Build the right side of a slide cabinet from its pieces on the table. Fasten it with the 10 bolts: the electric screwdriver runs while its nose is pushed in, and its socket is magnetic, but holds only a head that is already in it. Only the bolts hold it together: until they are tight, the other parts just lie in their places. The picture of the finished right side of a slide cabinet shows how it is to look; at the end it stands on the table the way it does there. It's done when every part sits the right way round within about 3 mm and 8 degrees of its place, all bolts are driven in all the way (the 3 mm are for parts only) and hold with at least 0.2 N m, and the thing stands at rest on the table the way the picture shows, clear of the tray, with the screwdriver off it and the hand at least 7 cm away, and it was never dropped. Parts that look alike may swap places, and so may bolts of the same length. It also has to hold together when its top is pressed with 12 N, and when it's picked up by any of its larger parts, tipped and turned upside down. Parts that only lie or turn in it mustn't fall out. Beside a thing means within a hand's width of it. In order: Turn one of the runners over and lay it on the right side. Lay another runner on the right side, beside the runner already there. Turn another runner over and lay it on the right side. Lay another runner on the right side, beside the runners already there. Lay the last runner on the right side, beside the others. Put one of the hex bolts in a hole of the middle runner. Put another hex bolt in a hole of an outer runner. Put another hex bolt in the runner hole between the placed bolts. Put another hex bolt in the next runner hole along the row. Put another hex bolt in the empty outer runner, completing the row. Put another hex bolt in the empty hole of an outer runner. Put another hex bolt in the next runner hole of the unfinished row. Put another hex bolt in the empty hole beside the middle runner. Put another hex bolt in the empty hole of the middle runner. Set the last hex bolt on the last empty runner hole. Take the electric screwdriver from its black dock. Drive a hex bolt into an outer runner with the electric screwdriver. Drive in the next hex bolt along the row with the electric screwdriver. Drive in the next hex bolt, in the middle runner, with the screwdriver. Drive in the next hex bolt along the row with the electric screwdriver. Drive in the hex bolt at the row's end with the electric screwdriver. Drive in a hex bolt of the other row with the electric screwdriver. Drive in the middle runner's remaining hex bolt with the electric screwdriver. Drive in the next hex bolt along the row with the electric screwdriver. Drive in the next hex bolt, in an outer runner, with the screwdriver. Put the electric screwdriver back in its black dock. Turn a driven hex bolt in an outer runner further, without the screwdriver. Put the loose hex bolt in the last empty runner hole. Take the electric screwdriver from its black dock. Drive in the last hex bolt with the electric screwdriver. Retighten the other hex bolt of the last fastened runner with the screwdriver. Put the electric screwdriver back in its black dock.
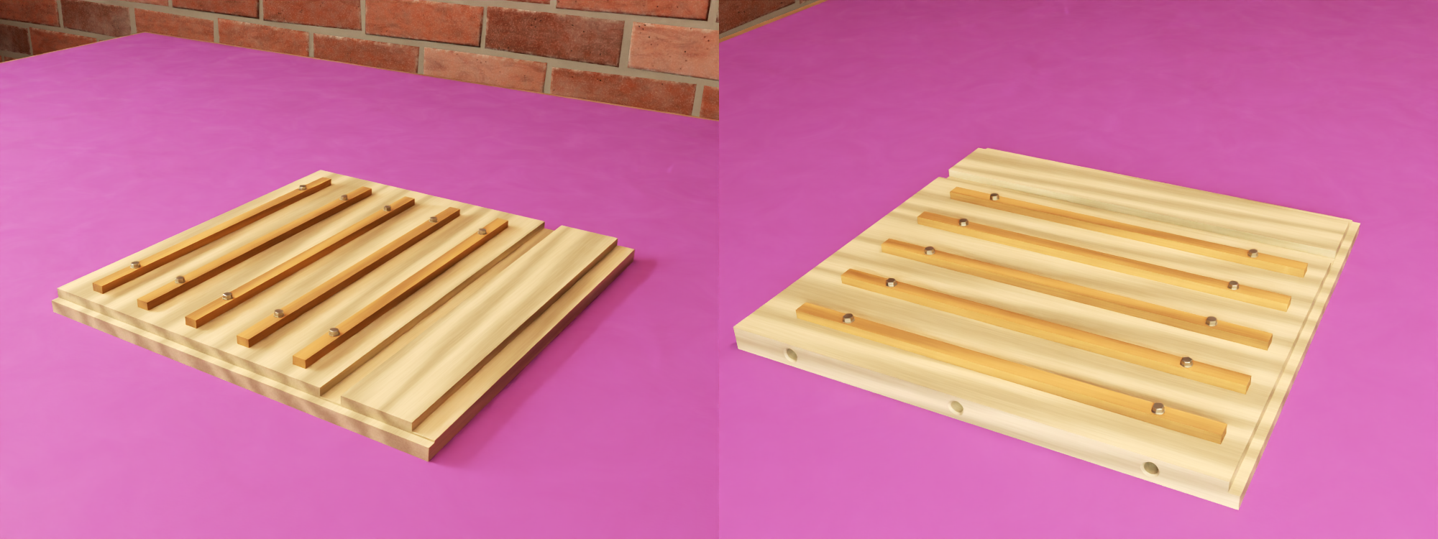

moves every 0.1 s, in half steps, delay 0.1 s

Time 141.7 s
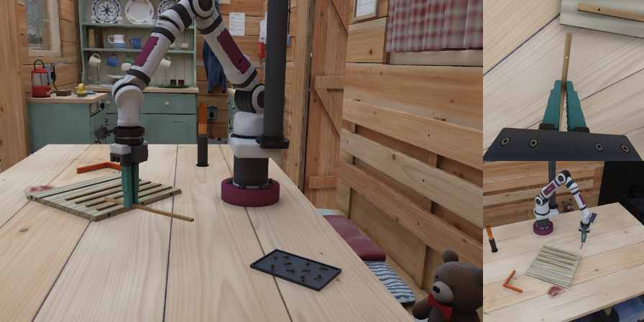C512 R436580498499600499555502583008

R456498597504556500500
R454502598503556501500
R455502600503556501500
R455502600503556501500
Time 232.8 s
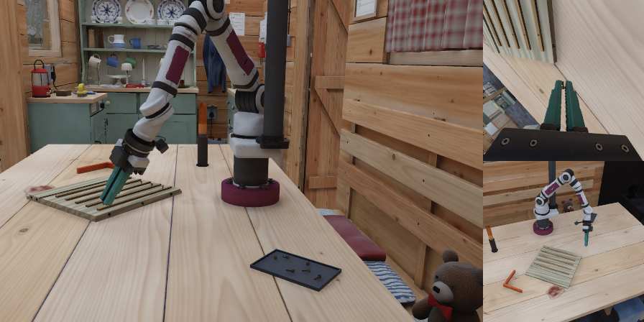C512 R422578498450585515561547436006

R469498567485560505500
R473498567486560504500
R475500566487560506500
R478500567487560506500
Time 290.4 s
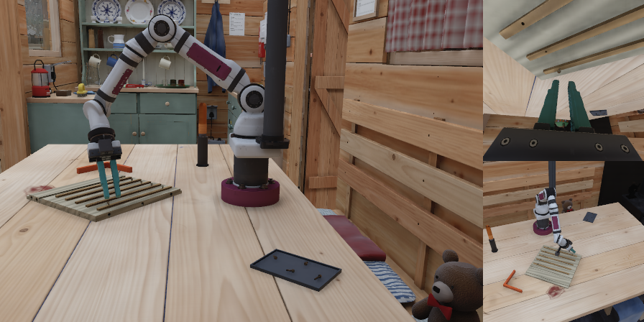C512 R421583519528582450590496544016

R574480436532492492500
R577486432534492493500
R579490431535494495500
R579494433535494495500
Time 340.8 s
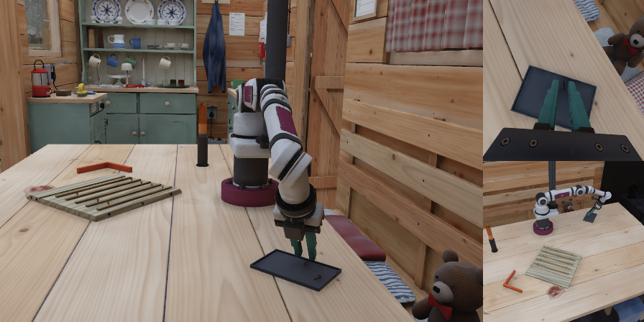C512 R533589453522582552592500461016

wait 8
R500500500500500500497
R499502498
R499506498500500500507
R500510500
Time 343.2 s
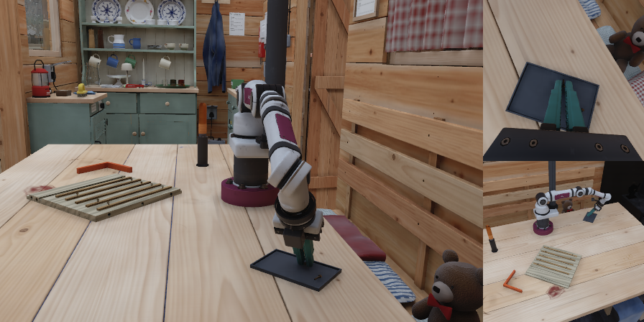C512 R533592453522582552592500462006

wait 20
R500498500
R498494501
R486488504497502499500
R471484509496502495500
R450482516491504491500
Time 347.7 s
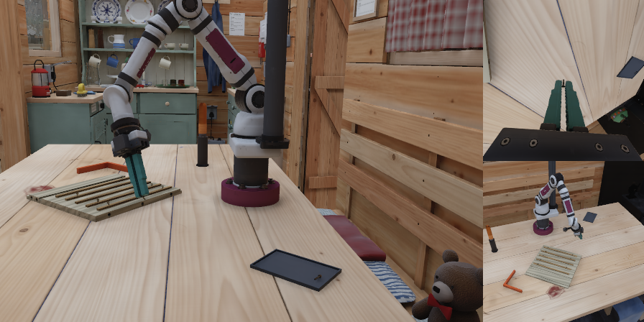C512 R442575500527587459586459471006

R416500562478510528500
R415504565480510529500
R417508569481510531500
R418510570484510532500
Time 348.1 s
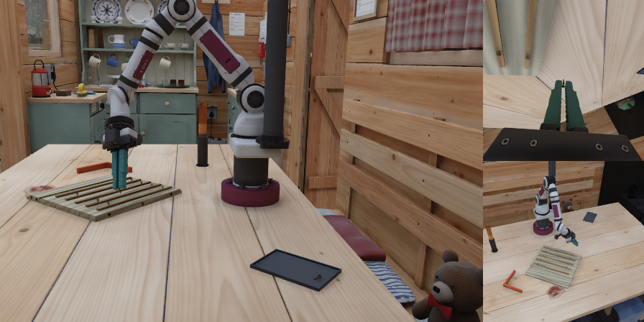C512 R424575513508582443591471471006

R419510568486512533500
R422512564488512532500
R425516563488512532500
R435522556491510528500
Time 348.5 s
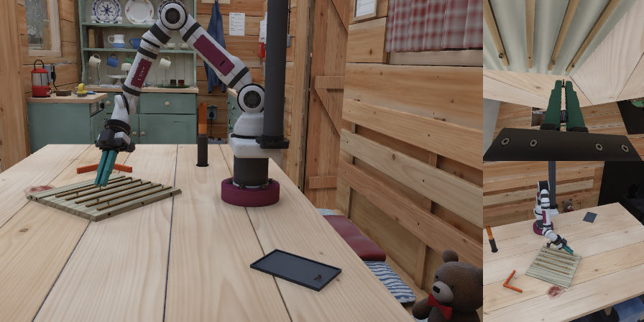C512 R408578527486575435593487466006

R446528546495508522500
R463528530498506514500
R480526514500504509500
R489520505
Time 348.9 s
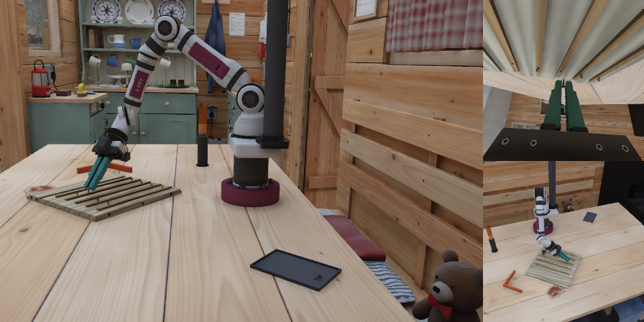C512 R399583535474569433593498462006

R496512502
R498504501
hold
hold
R499500498498500501500
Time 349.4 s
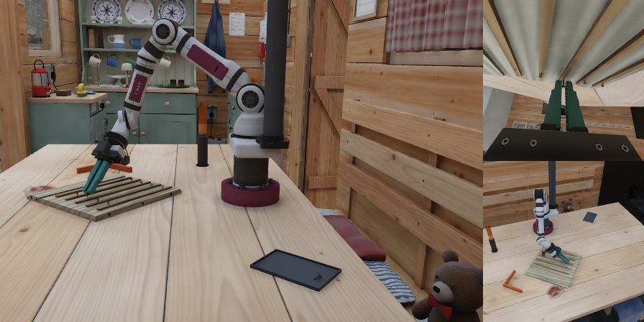C512 R398585535472569433592500462006

hold
hold
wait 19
R501502502
hold
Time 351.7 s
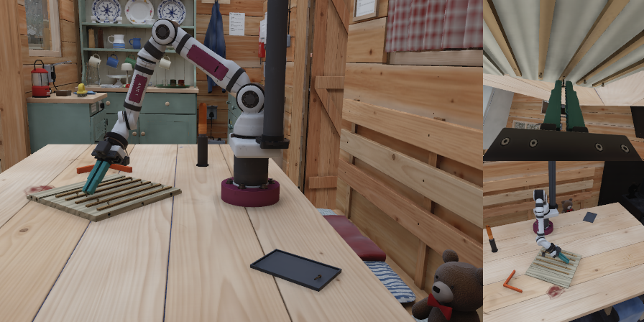C512 R398585535472569433592500462006

R501502502
R500502500
hold
R500502500
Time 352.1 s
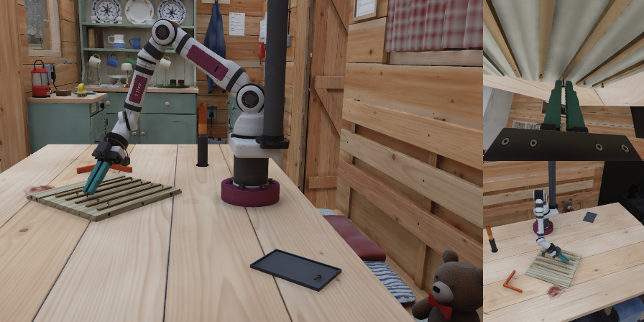C512 R398586535472569433592500461006

R500504500
hold
R499502498
R500502500
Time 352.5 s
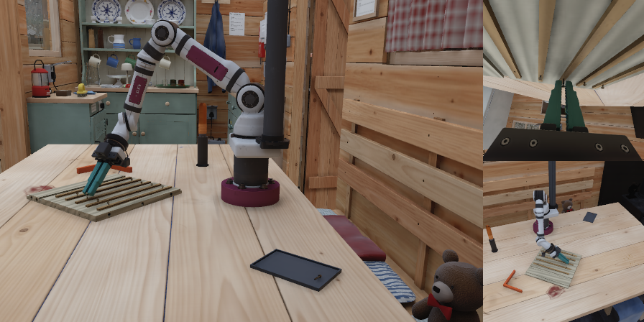C512 R398586535472569433592500462006

hold
R500504500
R500504500
R500504500
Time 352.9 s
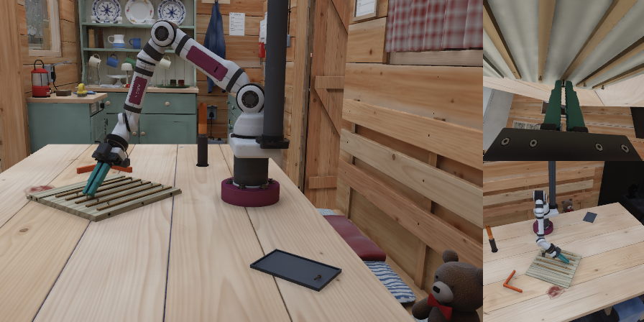C512 R398587535472569433592500462006

hold
hold
hold
hold
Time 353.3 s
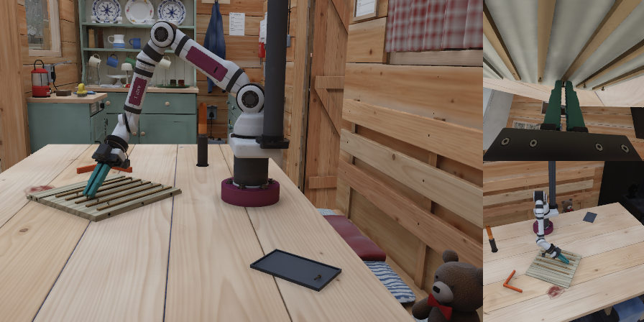C512 R398588535472569433592500462006

hold
hold
hold
hold
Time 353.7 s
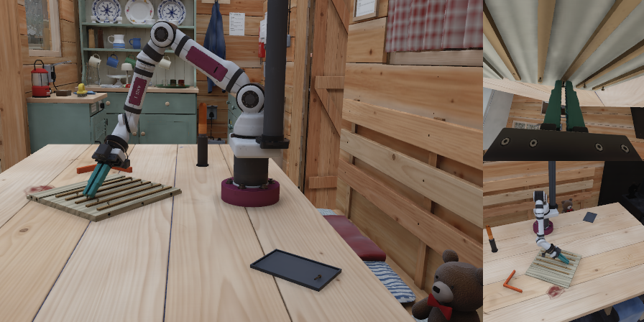C512 R398588535472569433592500462006

hold
hold
hold
hold
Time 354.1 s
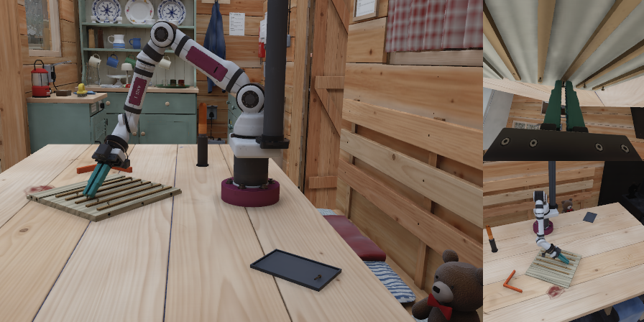C512 R398588535472569433592500462006

hold
hold
hold
hold
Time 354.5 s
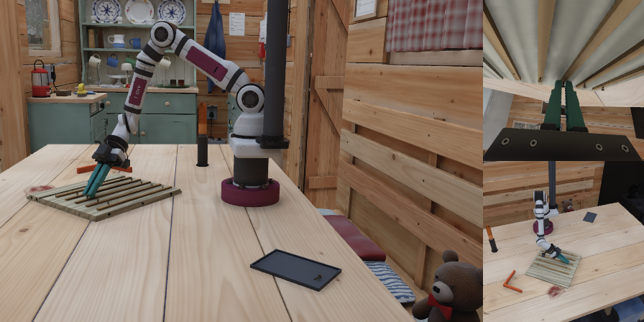C512 R398588535472569433592500462006

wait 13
R500500500500500500514
R500500500500500500507
hold
hold
hold
hold
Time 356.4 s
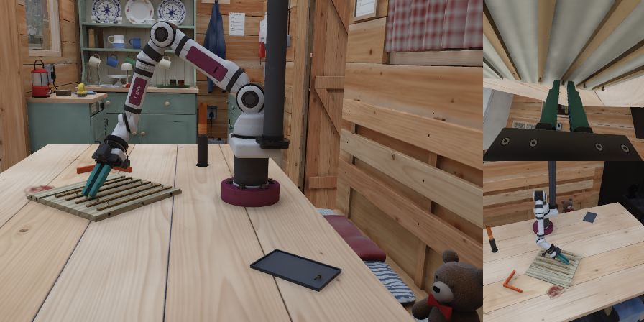C512 R398588535472569433592500462013

hold
R500496500
R499490498500500500503
R504482489503494503500
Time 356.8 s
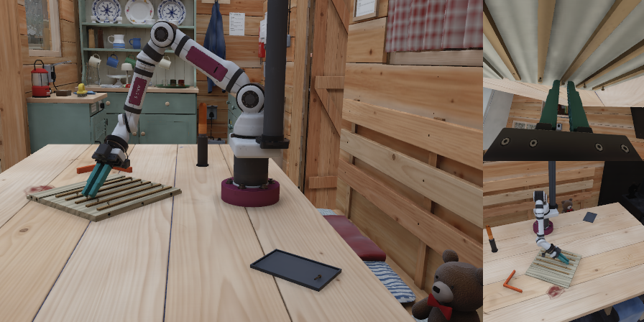C512 R398587535472569433592500462013

R512472479509488505500
R524464461515478509500
R533460441519470513500
R539462427523462516500
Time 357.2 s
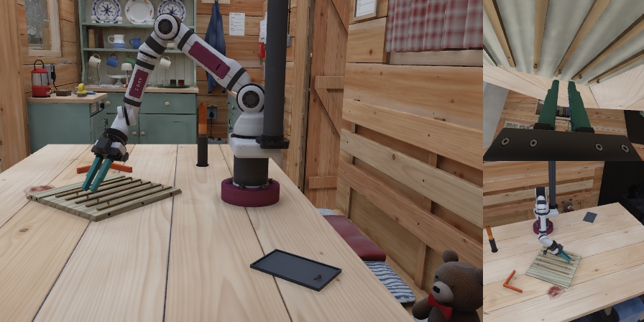C512 R402581529476573436596507472016

R545464420525458517500
R550468416525456517500
R553472414524456518500
R556478415522456519500
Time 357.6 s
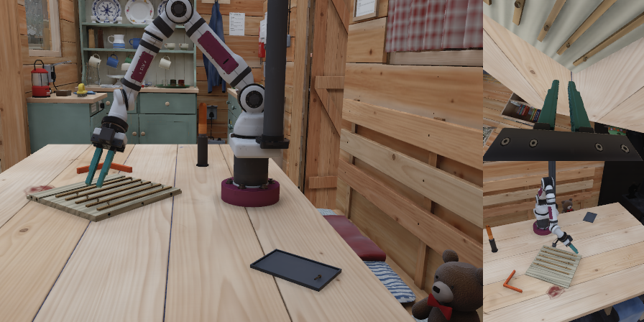C512 R410574515483580443598520499016

R559482416521458517500
R561484417521460517500
R566486417520460520500
R567488421518460520500
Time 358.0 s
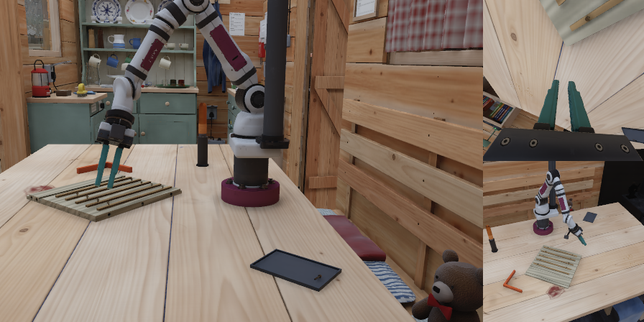C512 R422570498487587453590530531016

R571490424517460519500
R573492425515460519500
R577496428514460520500
R576500430514462520500
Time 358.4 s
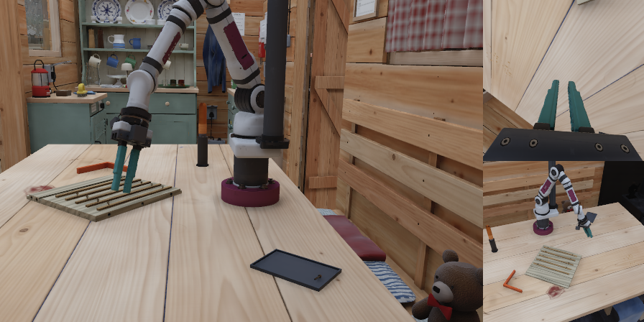C512 R438568480485591462569537562016

R575502433512464521500
R574502436512466521500
R574504440509466520500
R577506443507468521500
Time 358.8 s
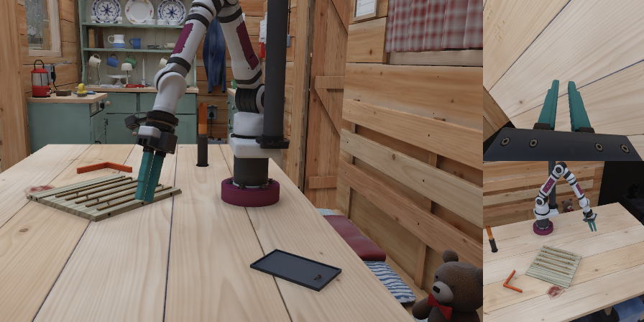C512 R453569467480592467545539580016

R579508446507468521500
R582508447507466521500
R584510448506464523500
R587514449507464525500
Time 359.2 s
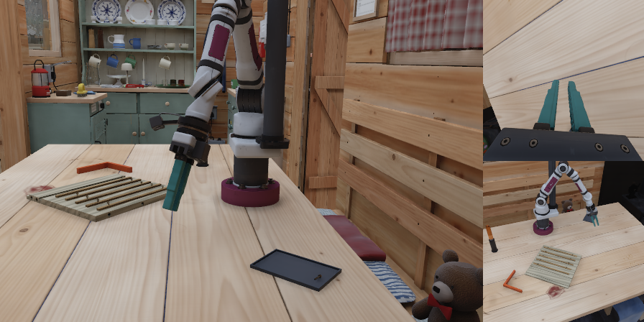C512 R469570456473590466518539590016

R589516450505462526500
R591516454505462526500
R595518459504460529500
R595518463504460529500
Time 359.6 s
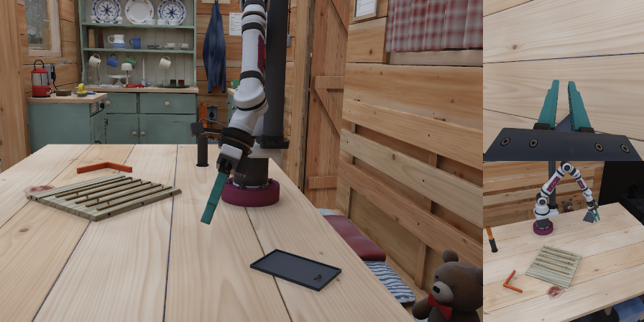C512 R486572447466586463491536593016

R595520468504460529500
R592522471503460531500
R595526472503460531500
R599526477504458533500
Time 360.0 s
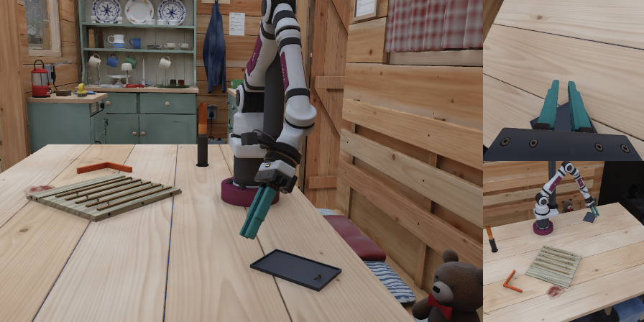C512 R505576440458579455458527587016

R601526485502458534500
R594526490502460534500
R583528495503464531500
R567530498503472525500
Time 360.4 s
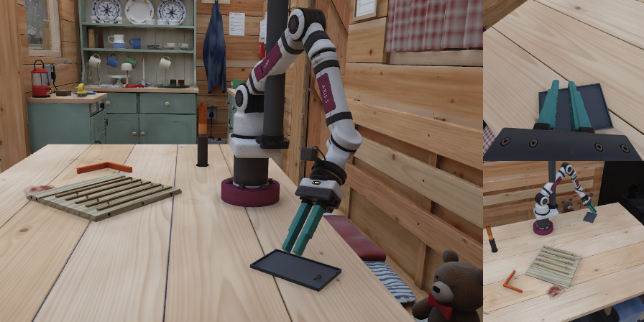C512 R526581437454569444430511571016

R548530500501480517500
R527526501
R509518500501496502500
R502510499500498500500
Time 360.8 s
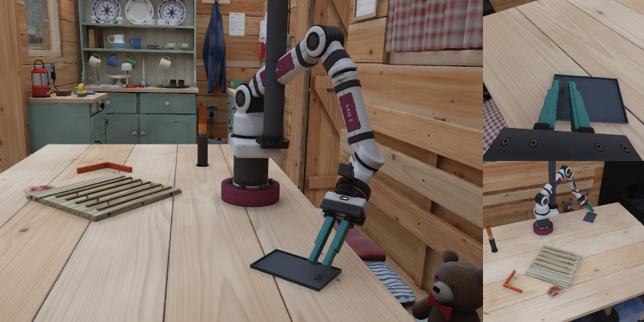C512 R536587437454564438420499560016

R500504500
hold
hold
hold
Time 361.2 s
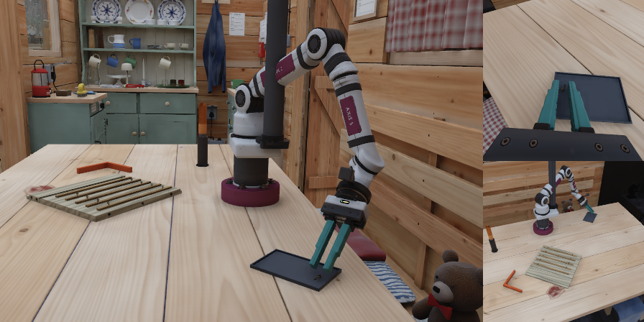C512 R537588437454564438419499559016

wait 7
R500500500500500500493
R500502500500502500500
R498504501500506500500
R498506501500510500500
R499510498500514500500
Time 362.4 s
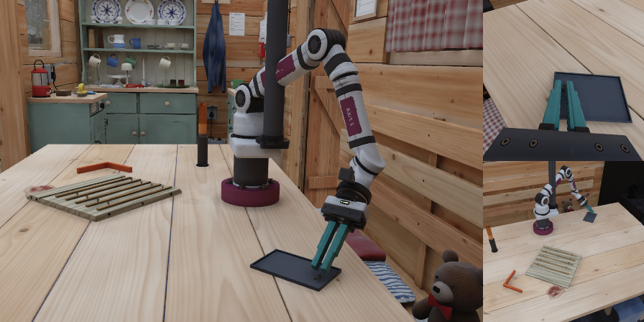C512 R536589437452564439421499561008

R499512498500512500500
R500514500500508500500
R500510500
R500506500
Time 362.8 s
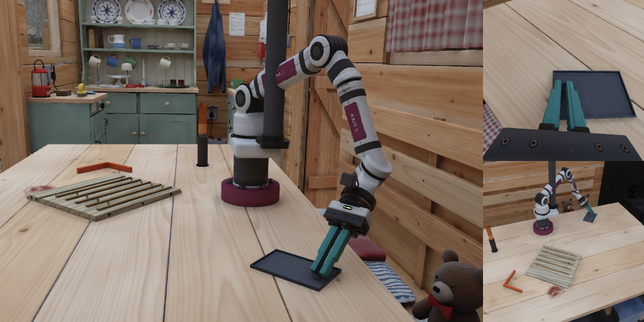C512 R536591437448564443426499567008

R500504500
hold
hold
R500502500500500500492
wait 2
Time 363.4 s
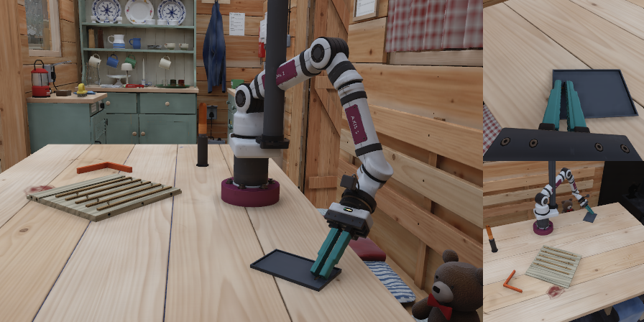C512 R536592437448563443426499567008

hold
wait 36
R498498501
R492492506499504498500
R481484511494510496500
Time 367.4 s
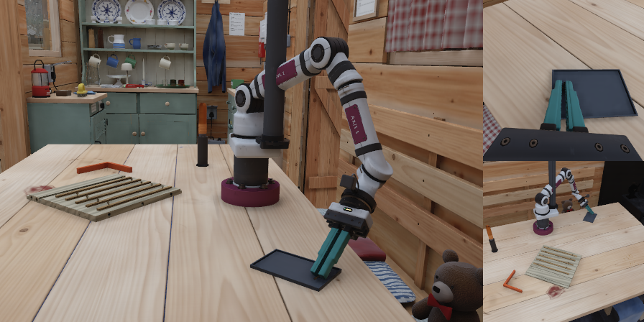C512 R536591437448563443426500567006

R467480519488522492500
R449480528480534489500
R432480538474542487500
R422480542470548487500
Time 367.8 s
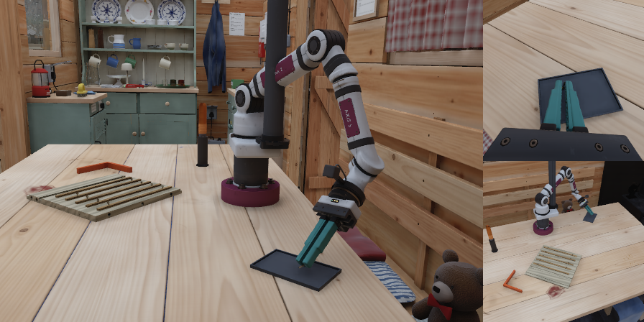C512 R528587442442561446439512579006

R417482544467552486500
R414484548466552487500
R415484550466552489500
R414482548466554489500
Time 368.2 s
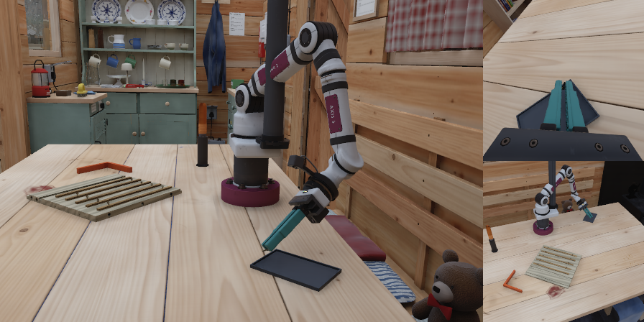C512 R508583452429555456476540588006

R415480545466554489500
R414480548466552489500
R415482550466552489500
R415484554465554492500
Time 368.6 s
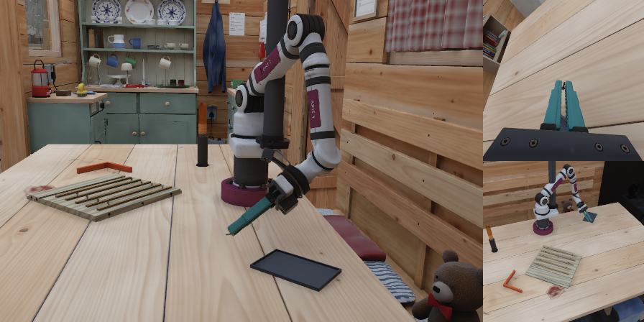C512 R493580461422554469508559580006

R416484556466554493500
R418484557468554493500
R418486557469554494500
R416486556468554497500
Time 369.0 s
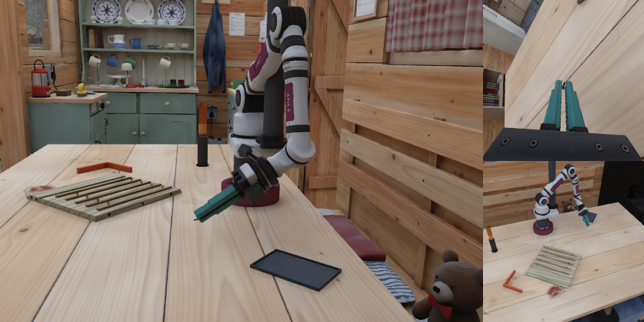C512 R475577473417554487539574555006

R414488557468554497500
R414490557468554497500
R416492558467554500500
R416494558467554500500
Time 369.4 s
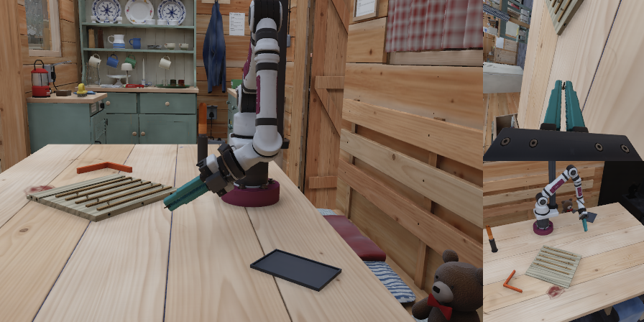C512 R458574485417555506555581518006

R417496560468554502500
R420494561468554502500
R421492562468554502500
R420492561469554503500
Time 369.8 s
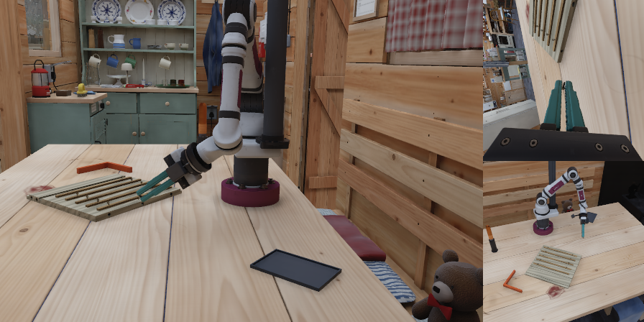C512 R441574497423559524555581477006

R422494560469554505500
R424498561469554505500
R426502560468554506500
R425504558468554508500
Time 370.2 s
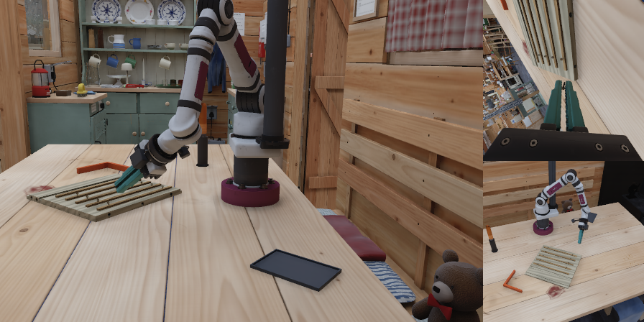C512 R423573511436566539534570438006

R424504559468554508500
R424504561469552510500
R427506562469552510500
R431510560469552510500
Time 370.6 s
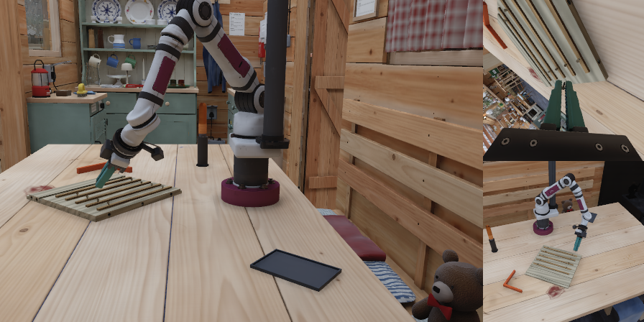C512 R410574522447571546506557418006

R433512559469554510500
R432514562470554511500
R430516563472554511500
R429516561472552511500
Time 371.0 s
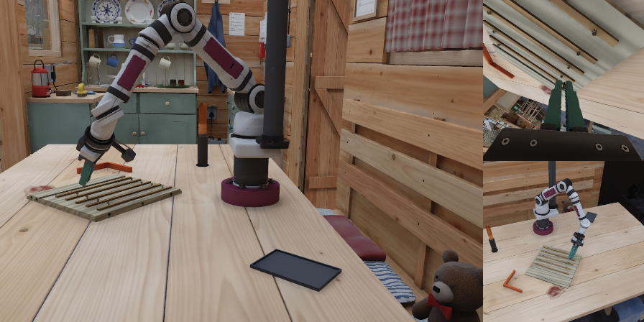C512 R394578536463580547465535413006

R437518555474548510500
R446522546477540508500
R460526533485530507500
R476526520491516504500
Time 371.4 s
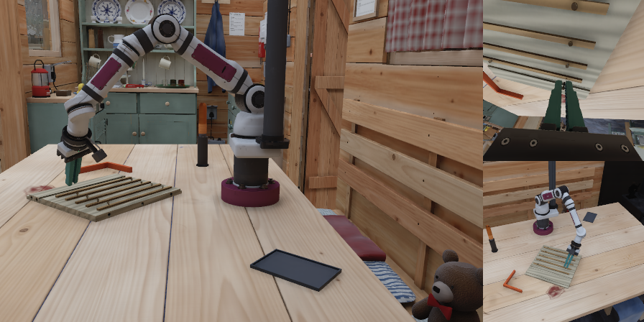C512 R384582545472585544440521422006

R487522510495508502500
R493514503498502501500
R497508499
hold
